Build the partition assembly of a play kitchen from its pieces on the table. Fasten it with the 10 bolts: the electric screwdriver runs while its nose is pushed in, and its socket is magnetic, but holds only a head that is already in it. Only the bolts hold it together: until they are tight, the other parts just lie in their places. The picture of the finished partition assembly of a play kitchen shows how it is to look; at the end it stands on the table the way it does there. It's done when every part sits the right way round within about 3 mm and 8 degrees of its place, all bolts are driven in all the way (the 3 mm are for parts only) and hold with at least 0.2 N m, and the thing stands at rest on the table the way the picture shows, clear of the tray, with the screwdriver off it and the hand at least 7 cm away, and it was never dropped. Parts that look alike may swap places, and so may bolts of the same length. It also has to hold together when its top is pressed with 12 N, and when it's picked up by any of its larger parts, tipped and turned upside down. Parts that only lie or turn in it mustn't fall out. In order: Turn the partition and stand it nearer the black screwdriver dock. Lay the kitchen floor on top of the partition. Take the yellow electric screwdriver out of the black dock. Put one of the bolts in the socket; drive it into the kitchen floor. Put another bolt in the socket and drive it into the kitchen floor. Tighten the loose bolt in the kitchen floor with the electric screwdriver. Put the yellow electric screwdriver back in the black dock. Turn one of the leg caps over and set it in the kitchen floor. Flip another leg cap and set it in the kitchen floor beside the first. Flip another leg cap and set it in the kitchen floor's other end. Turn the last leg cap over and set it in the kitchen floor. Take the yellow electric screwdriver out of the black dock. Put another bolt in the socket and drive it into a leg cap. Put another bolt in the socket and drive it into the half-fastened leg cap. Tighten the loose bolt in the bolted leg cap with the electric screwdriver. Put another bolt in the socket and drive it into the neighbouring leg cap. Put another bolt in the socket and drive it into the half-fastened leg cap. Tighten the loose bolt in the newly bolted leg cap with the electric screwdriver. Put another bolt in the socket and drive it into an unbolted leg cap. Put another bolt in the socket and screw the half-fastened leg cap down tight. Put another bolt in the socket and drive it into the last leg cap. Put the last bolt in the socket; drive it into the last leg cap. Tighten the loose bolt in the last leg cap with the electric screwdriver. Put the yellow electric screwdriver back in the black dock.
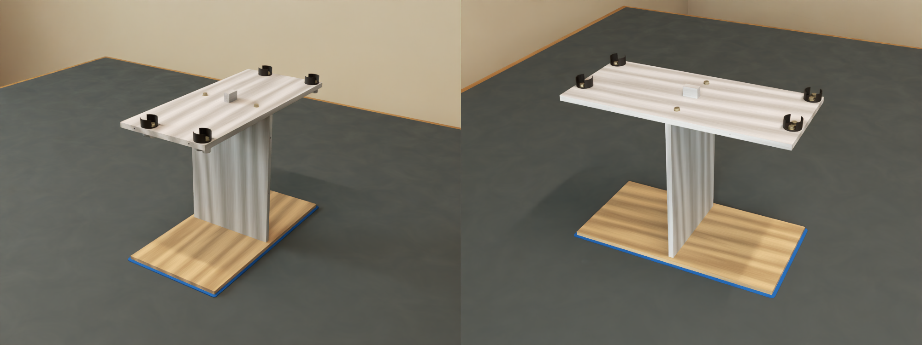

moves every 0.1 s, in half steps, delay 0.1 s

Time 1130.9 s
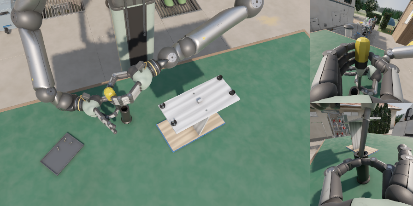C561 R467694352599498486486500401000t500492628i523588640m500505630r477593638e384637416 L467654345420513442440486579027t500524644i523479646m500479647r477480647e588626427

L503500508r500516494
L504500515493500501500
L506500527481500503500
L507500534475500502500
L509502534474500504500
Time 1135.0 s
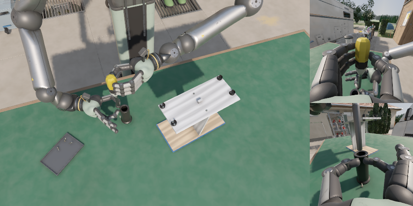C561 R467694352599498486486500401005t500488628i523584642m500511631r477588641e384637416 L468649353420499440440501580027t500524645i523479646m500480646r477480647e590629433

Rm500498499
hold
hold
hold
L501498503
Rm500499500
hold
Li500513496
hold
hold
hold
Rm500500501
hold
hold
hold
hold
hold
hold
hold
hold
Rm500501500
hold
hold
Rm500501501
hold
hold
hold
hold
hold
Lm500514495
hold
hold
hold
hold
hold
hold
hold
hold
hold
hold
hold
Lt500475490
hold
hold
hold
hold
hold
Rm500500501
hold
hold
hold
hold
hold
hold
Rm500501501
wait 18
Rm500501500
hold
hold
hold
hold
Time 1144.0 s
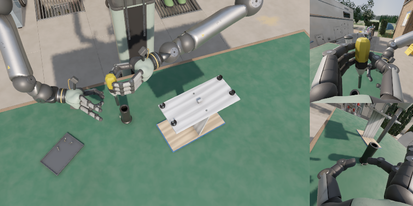C561 R449693362597525502514453413024t500478629i523602630m500520631r477597634e365618415 L468649353420499441440501580027t500524645i523479646m500480646r477480647e590629433

R474496539448472534500r500504496
R487498536449472532500
R497498531450470530500
R507498523449468532500
R517502516451468533500
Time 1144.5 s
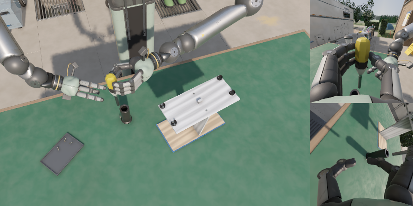C561 R443694372583555507551429452024t500478629i523602629m500520631r477602629e354599414 L468649353420499440440501580027t500524645i523479646m500480646r477480647e590629433

R524506506451466531500
R528510495451466531500
R534514487451466531500
R537518479453466532500
R541522472452466534500
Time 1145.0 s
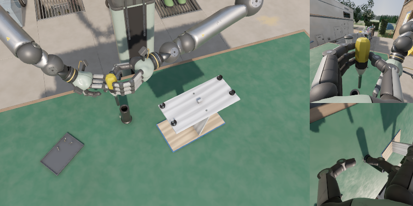C561 R449697371562579498579439506024t500478629i523602629m500520631r477602629e355598411 L468649353420499440440501580027t500524645i523479646m500480646r477480647e590629433

R542524468453466532500
R541526466456466531500
R536526468459470530500
R528526475467476525500
R521524483477484518500
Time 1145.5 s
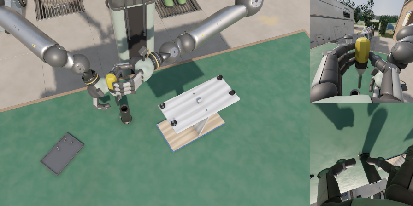C561 R459704362540589478582476552024t500478629i523602629m500520631r477602629e365616409 L468649352420499440440501580027t500524645i523479646m500480646r477480647e590629433

R511518490484492511500
R505512498491496505500
R502506501
hold
hold
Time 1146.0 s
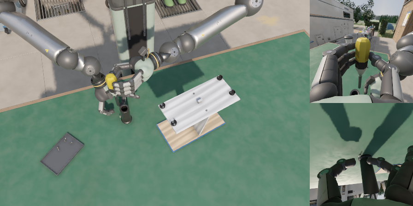C561 R462709359534589470578491561024t500478629i523602629m500520631r477602629e369621410 L468649353420499440440501580027t500524645i523479646m500480646r477480647e590629433

hold
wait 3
R504506502
R510520498
R512524497
R510518498
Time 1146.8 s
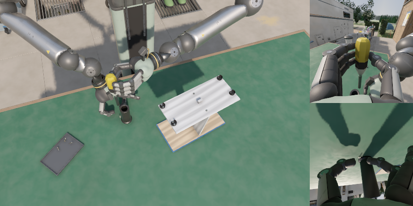C561 R463711358534589470579491561024t500478629i523602629m500520631r477602629e371623410 L468649353420499440440501580027t500524645i523479646m500480646r477480647e590629433

R505512498500500500500
R505508498
hold
R501500503
hold
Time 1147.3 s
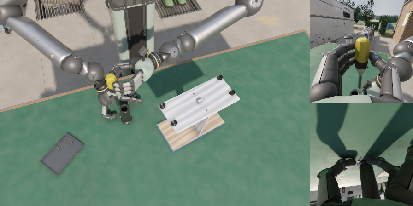C561 R465715357534589470578490561024t500478629i523602629m500520631r477602629e373626410 L468649353420499440440501580027t500524645i523479646m500480646r477480647e590629433

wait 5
R501500503
R501502503
R501504503
Rt500502501m500497500
Rt500504501m500495500
Rm500495500
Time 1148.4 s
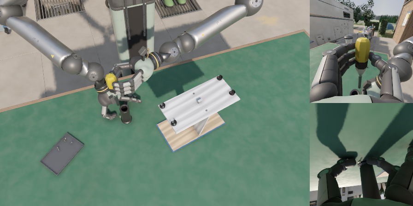C561 R464715357534589470579491561021t500480628i523602629m500518631r477602629e373626410 L468649353420499440440501580027t500524645i523479646m500480646r477480647e590629433

Rm500495500
Rt500503501m500495500
Rt500503501m500495500
Rt500503501m500495500
Rt500504500m500495500
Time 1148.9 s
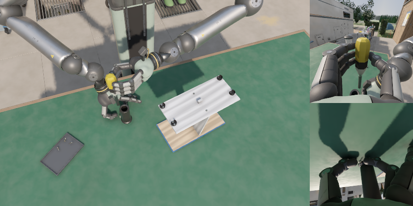C561 R464715357534589470579491561011t500482629i523602629m500512631r477602629e373626410 L468649353420499440440501580027t500524645i523479646m500480646r477480647e590629433

Rt500504500m500495500
Rt500504500m500495500
Rt500504500
Rt500504501
Rt500504501
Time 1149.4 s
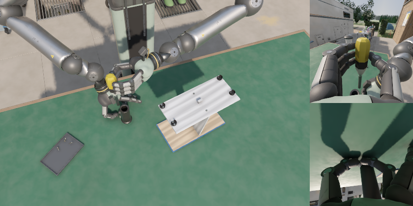C561 R464716357534589470579491561001t500486629i523602629m500505631r477602629e373626410 L468649353420499440440501580027t500524645i523479646m500480646r477480647e590629433

Rt500504501m500499500
Rt500505500
Rt500505500
Rt500505500
Rt500501499i500499501m500496498r500499501
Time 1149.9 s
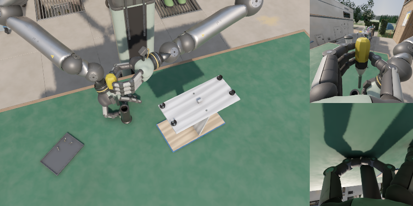C561 R464716357534589470579491561000t500491629i523602629m500505632r477602629e373626410 L468649353420499440440501580027t500524645i523479646m500480646r477480647e590629433

Rt500502498i500496504m500493496r500496504
Rt500503497i500494505m500492495r500494505
Rt500503498i500494505r500494505
Ri500494505r500494505
Ri500494505r500494505
Ri500494505r500493505
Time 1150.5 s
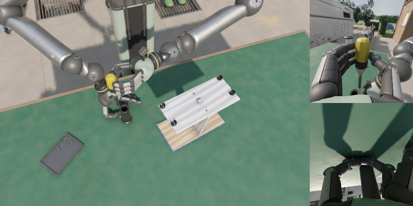C561 R465716357534589470578490561000t500491628i523599633m500504631r477596634e373626410 L468649353420499440440501580027t500524645i523479646m500480646r477480647e590629433

Ri500494505r500494504
Ri500492506 Li500512497
Ri500492506r500495503
Ri500492506r500495503
Rr500495503 Li500513496
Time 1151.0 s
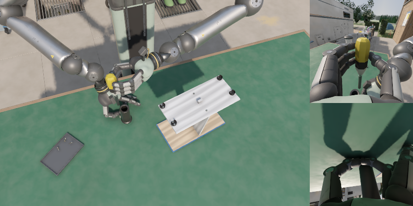C561 R465716357535589471578489561000t500491628i523596635m500504631r477588641e373626410 L468649353420499440440501580027t500524645i523479647m500480646r477480647e590629433

R495502502r500496502
R490502507i500493505
R482500512r500498501
R473500517r500498501
R466500522r500498501
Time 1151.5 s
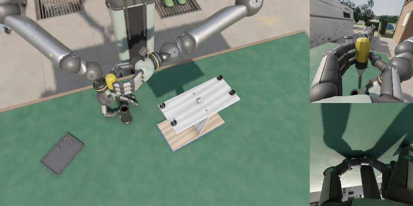C561 R463715359535589471579489560000t500491628i523595636m500504631r477582643e372625411 L468649352420499440440501580027t500524645i523479647m500480646r477480647e590629433

R460502531r500498501
R457502534
R454502535r500498500
R452502536r500499500
R452502536i500496503m500494497
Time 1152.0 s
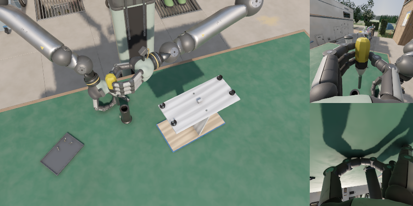C561 R452715366535589471579489560000t500491628i523594636m500504631r477579644e364617414 L468649353420499440440501580027t500524645i523479647m500480646r477480647e590629433

R457502534t500499499i500499500m500500498r500507496
R464502528t500492502i500505496m500510500r500514492
R473502523t500488501m500515500r500521486
R482502516t500489501i500505496m500514500
R492500509t500491500i500504497
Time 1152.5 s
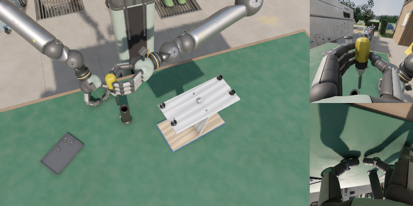C561 R443715373534589471579489561011t500485628i523598633m500514630r477595635e358608416 L468649353420499441440501580027t500524645i523479647m500480646r477480647e590629433

R496500505t500493501i500505496m500504500r500505496
Rt500494501
R499494502t500495502
R501484503i500501499
R502476501t500499501
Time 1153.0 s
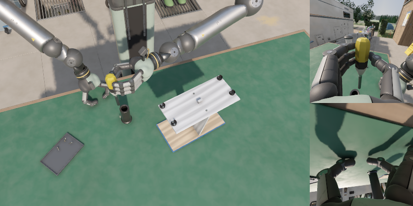C561 R442715373534589471579490561025t500476629i523603629m500519630r477603629e357606416 L468649353420499440440501580027t500524645i523479647m500480646r477480647e590629433

R502468501t500502500
R501466503
R501472503
R501480503
hold
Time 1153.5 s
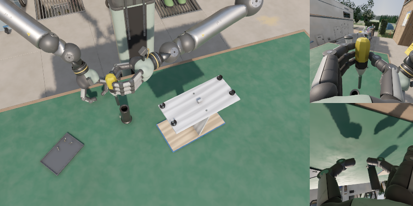C561 R442707373534589470579490561024t500478629i523602629m500519630r477603629e355601414 L468649353420499440440501580027t500524645i523479647m500480646r477480647e590629433

R501496503
hold
Lr500514495
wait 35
Li500514495
hold
hold
hold
hold
hold
hold
hold
hold
hold
hold
Lm500513495
hold
hold
hold
hold
hold
hold
hold
hold
hold
hold
Lm500513496
R505498502500504500500
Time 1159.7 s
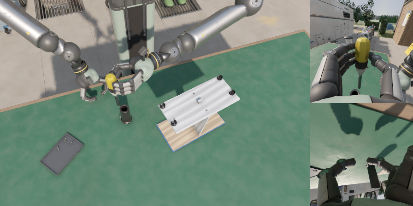C561 R442707373534589470578490561024t500478629i523602629m500519630r477603629e355600413 L468649353420499440440501580027t500524645i523479646m500480646r477480647e590629433

R515498505500508500500
R531496505500516500500
R549496508502524501500
R563496510502532501500
R574496511500540500500
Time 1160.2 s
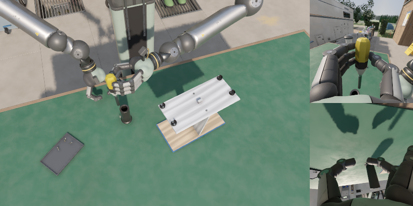C561 R450707374529590467587490549024t500478629i523602629m500520630r477603629e358607416 L468649353420499440440501580027t500524645i523479646m500480646r477480647e590629433

R578496510499542502500
R576500511499540502500
R564506513498534499500
R545510511498524499500
R525510507497514501500
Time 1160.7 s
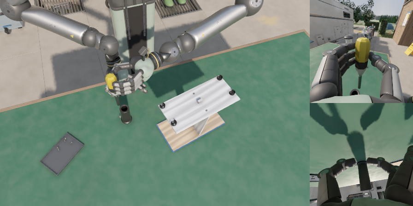C561 R469707376516590459598490516024t500478629i523602629m500520630r477603629e375631423 L468649353420499440440501580027t500524645i523479646m500480646r477480647e590629433

R512510503497508501500
R504506502
R501502503
hold
hold
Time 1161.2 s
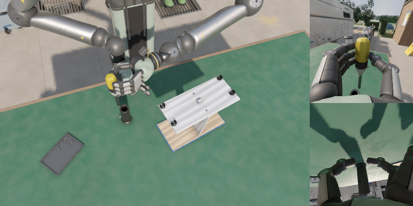C561 R471709377514589457599490511024t500478629i523602629m500520630r477603629e380635420 L468649353420499440440501580027t500524645i523479646m500480646r477480647e590629433

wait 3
R500502500
R501514494
R502522490
R503520493
R502516495
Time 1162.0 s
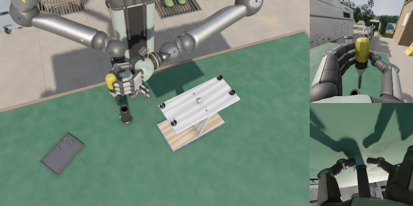C561 R471713375513589457599490511024t500478629i523602629m500520630r477603629e381636421 L468649353420499440440501580027t500524645i523479646m500480646r477480647e590629433

R502510496
R500504500
R500500500
hold
hold
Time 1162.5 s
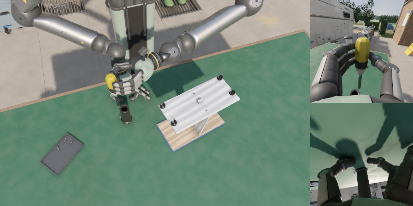C561 R471715373513589457599490511024t500478629i523602629m500520630r477603629e382637422 L468649353420499440440501580027t500524645i523479646m500480646r477480647e590629433

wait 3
Rt500501499
R501500503
R500502504500498500500
R500504504
R501504503m500499500
R503504503t500504501m500496500
Rm500495500
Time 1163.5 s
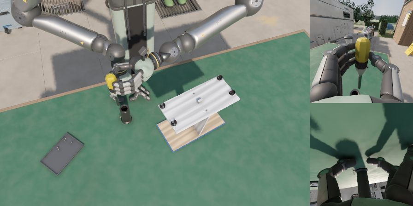C561 R471716373514589457599490512022t500479627i523602629m500519630r477603629e382637422 L468649353420499440440501580027t500524645i523479646m500480646r477480647e590629433

hold
Rt500503501m500495500
R503502503t500503501m500495500
Rt500503501
Rt500504500m500495500
